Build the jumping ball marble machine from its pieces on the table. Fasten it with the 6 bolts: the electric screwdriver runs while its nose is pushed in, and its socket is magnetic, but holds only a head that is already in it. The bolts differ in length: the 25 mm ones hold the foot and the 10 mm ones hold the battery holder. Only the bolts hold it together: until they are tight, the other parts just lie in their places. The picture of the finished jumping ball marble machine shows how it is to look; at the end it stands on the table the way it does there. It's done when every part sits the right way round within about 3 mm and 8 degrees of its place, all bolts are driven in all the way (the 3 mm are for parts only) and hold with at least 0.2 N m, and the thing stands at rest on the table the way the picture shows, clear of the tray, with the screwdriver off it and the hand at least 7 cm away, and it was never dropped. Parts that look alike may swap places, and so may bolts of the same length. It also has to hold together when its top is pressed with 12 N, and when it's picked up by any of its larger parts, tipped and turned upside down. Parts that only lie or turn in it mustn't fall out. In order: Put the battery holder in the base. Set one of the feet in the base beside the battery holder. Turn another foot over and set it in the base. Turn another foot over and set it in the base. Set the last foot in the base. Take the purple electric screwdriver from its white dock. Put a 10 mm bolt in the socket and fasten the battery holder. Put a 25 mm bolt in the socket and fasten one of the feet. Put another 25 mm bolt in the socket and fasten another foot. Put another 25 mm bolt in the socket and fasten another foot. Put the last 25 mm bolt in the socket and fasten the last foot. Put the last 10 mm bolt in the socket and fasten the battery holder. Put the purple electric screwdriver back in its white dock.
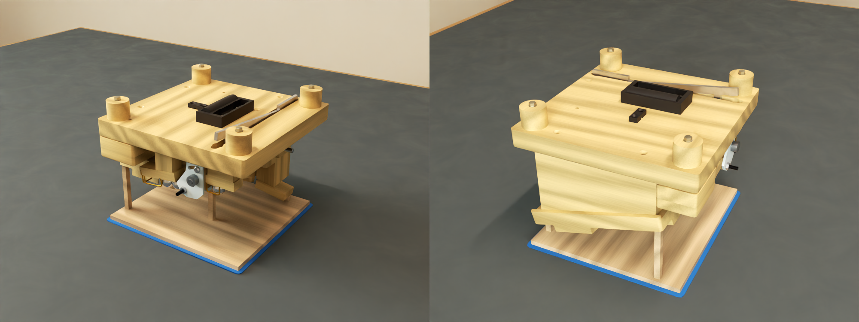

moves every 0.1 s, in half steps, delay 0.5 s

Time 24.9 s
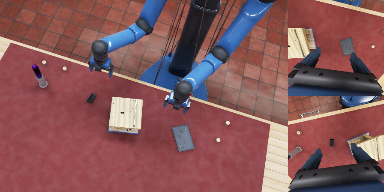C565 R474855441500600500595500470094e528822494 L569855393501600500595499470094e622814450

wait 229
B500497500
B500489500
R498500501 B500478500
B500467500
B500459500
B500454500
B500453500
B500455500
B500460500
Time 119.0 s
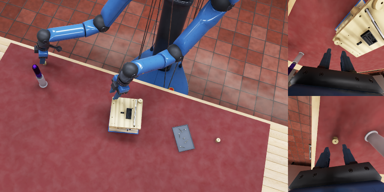C565 R381903485475597495518500402041e471848515 L490869415467593484543500410033e572842467

hold
hold
R500500500500500500472
hold
hold
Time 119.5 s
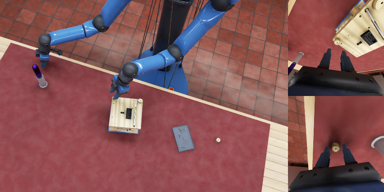C565 R381912485475597495518500402041e470848515 L490869415467593484543500410033e572842467

hold
hold
hold
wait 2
R501498502500500500490
hold
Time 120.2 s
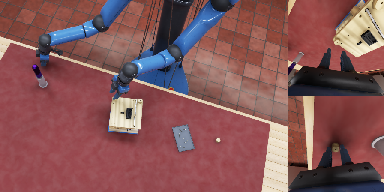C565 R381912485475597495518500402022e470848515 L490869415467593484543500410033e572842467

R502500499
hold
R500500500
hold
hold
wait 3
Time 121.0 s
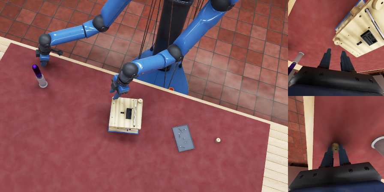C565 R381912485475597495518500402021e470848515 L490869415467593484543500410033e572842467

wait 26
R503492498
R509484495
R525478488497500499500
R544472477493500495500
R565470465483500487500
R583468452473500477500
R593468446463500468500
R597468444459500461500
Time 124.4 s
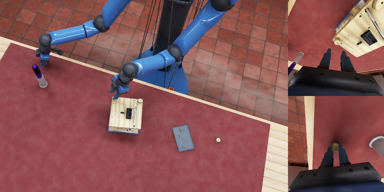C565 R382910484475597495518500402021e471848515 L490869415467593484543500410033e572842467

R599468443458500455500
R600468442460500454500
R600468442461500453500
R601468444462498450500 L500498500500500500505
R601464446466498448500 L502494496502500503500
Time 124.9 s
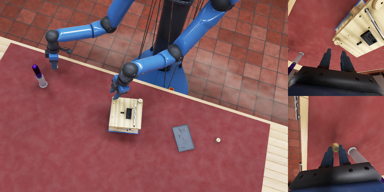C565 R404901472493596472515473405021e480853518 L490869415467593484543500410033e572842467

R601464446467496447500 L507488492505500509504
R598464446469496446500 L507478480514500520500
R597464448472496444500 L504468463520498530500
R597464448475494445500 L503456445524498537500
R596462449475492445500 L500446433528498541504
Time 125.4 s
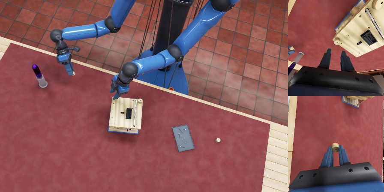C565 R431893456532574441495439421021e486856520 L490868415467593485543501410033e572842467

R594460450477492444500 L511452459529498543500
R590460452479492443500 L530466504528498544505
R591460454479490443500 L538484542527498542500
R591460457479490443500 L536500567525498539500
R584460461482490446500 L529510566521500532500
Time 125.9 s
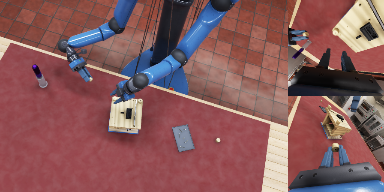C565 R458883442562532429464431437021e492858520 L491860405444583499541527413037e576841460

R574460464484490449500 L522510554515500522500
R560464468488490459500 L515510538509500511500
R545472474492494470500 L509508523
R531480482495498484500 L504504511
R519486489
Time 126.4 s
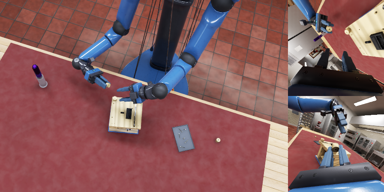C565 R484872429573481434436447445021e498859518 L499855411417554515525561425042e591849461

R509490495
hold
hold
hold
hold
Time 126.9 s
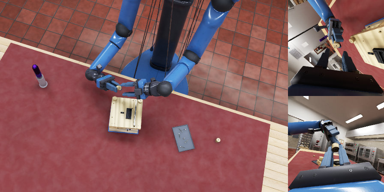C565 R498864422567455441426462445021e502859515 L502856418413546518520566428042e597854470

R501500502
hold
hold
hold
hold
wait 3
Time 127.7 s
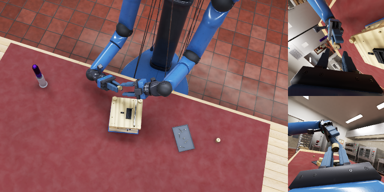C565 R498863421567456441426461445021e503859515 L502856418413546518520566428042e597854470

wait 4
L499500503
L496504505499498503500
L491508508
L483512510499498503500
L479518512
L484516512
L491510508
L495504503
hold
hold
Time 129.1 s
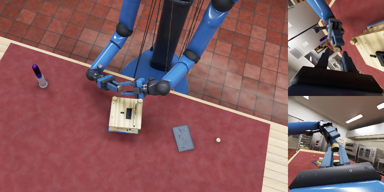C565 R498863421567456441426461445021e503859515 L499859420412545517520566428042e597855471

L500498500500500500472
hold
hold
hold
L501500502
hold
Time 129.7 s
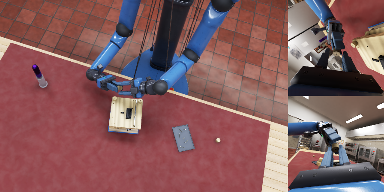C565 R498863421567456441426461445021e503859515 L497861422412545517520566428042e597855472

hold
L501498502500500500490
hold
hold
hold
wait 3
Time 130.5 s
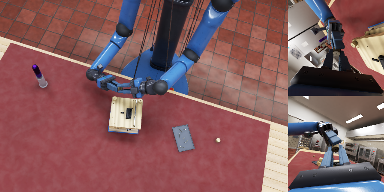C565 R498863421568455441426461444021e503859515 L497861421412545516520566428022e597855473

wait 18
R499500498500500500515
hold
hold
hold
hold
hold
hold
R496504505 L503496494
R491510508 L506492487
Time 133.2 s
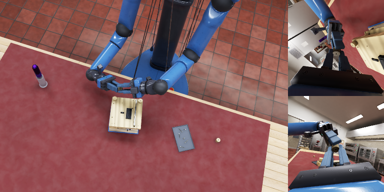C565 R498863421568455442426461444028e503859515 L497861422412545516520566428022e597855473

R479518512 L507490473498500497500
R469524518501500502500 L506490455495500491500
R455524522501500513500 L493502437489502481500
R443520526502502527500 L482518425480502470500
R437516527501502541500 L476528422475502461500
R438512529502504555503 L474534423471502454500
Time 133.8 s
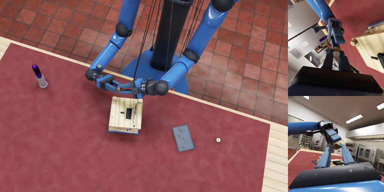C565 R497865422568455441426461445036e502859515 L498859420412545516520566428022e597855472

R435508528503504561500 L473536425468500452500
R433506527504504562506 L475538429468500452500
R432502526506504561500 L477540437471502454500
R432502526506504561500 L480540445473502458500
R430502527506504561500 L486538460478500469500
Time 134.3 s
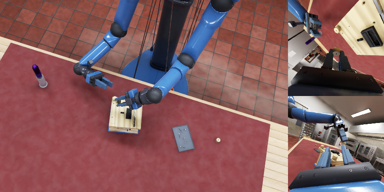C565 R482871429576474440437445445036e495857513 L494863400427568509533547418022e587845458

R427500526508506562505 L489534474485500481500
R427498526510506561500 L495526487492500491500
R425498527512504560503 L500516496
R424498528514504561500 L500508500
R423498526514506561500
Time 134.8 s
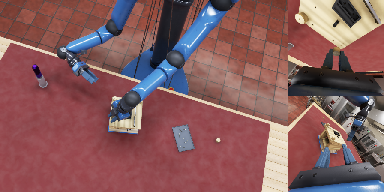C565 R463872437574523436477420444042e488856515 L488874383462592489543507410022e568826447

R420498525516508560500
R418498526520508558505
R418496526522508559500
R419492524524510558503
R417494525528512556500
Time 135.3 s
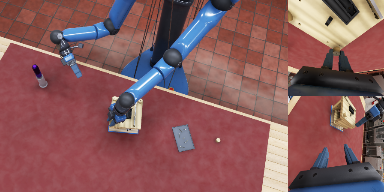C565 R441872445543566439521427435050e484855516 L487880380467593484543500410022e563819445

R416496523529512555500
R421498520528512548500
R427502514524512542500
R444508507518510527500
R461510500511506515500
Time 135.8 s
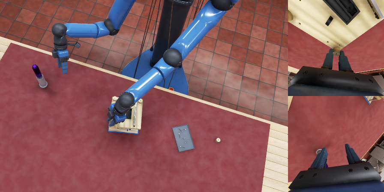C565 R418871452493588454547462420058e484854515 L487880380467593484543500410022e563819445

R475510496504502507500
R486508496
R495504499
hold
hold
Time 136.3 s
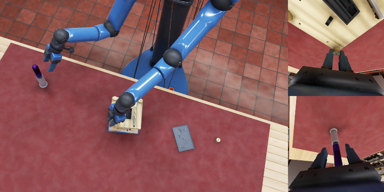C565 R398871457457587476546498411058e484853511 L487880380467593484543500410022e563819445

hold
hold
hold
hold
hold
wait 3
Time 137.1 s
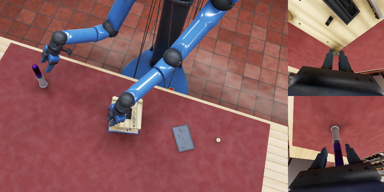C565 R396872456456587477546500411058e483853510 L487880380467593484543500410022e563819445

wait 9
L500502500
L502506499
L502510499
L500510500
L500506500500500500514
L500502500500500500512
hold
hold
hold
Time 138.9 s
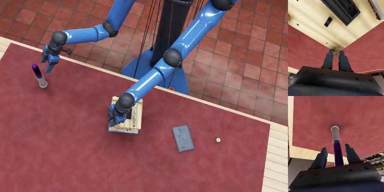C565 R396872456456587477546500411058e483853510 L487882380467593484543500410022e563819445

hold
hold
hold
hold
hold
